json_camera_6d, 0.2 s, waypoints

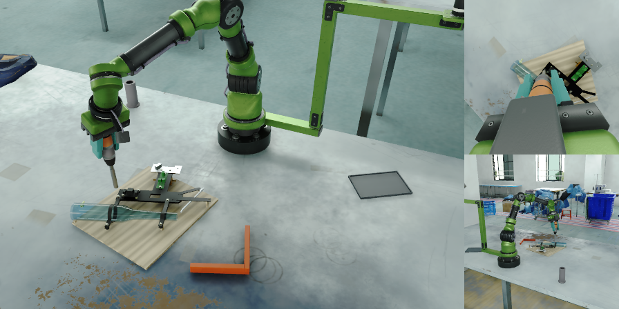R -301 -17 1022, -22 62 75, 70 -43 56, 35. Camera 787, 0 -80 -60
{"arm": {"position": [-0.301, -0.017, 1.022], "rotation": [-0.674, -0.655, 0.342, 0.705, -0.430, 0.564], "gripper": 0.035}}

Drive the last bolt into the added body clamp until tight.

{"arm": {"position": [-0.301, -0.018, 1.022], "rotation": [-0.674, -0.655, 0.342, 0.705, -0.430, 0.564], "gripper": 0.025}}
